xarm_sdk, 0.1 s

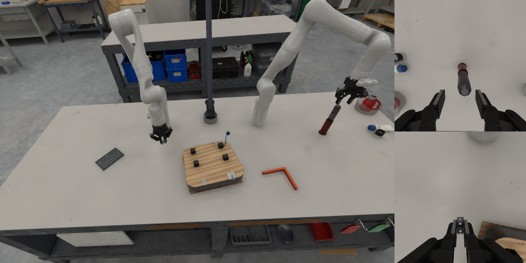R 300 -294 131, 0 -1 -100, -40 92 -1, 11. L 191 732 261, -1 0 -100, 0 -100 0, 56. Camera 1043 -77 929, -71 -2 -71, 2 100 -5
right.set_servo_cartesian([300.3, -294.2, 131.3, -179.3, -0.3, -156.6])
right.set_gripper_position(113)
left.set_servo_cartesian([191.3, 731.8, 260.6, -179.8, 0.5, 0.0])
left.set_gripper_position(554)

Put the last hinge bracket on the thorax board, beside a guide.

right.set_servo_cartesian([301.1, -256.9, 130.9, -179.5, -0.1, -141.6])
right.set_gripper_position(61)
left.set_servo_cartesian([191.3, 731.7, 260.7, -179.8, 0.5, 0.0])
